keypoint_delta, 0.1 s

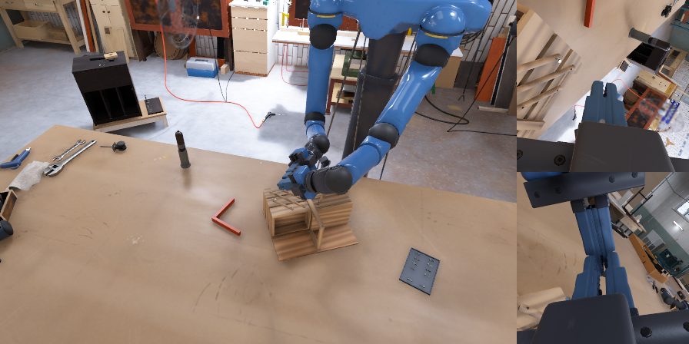R 93 702 752, -58 3 -82, -49 -81 32, 11. L 72 707 731, -62 58 53, -49 -81 32, 2. Base. Camera 948, -1 67 75, 100 1 0

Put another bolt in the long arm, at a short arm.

R500500500494492503505510496 L500500500502503499498496502 B500500500
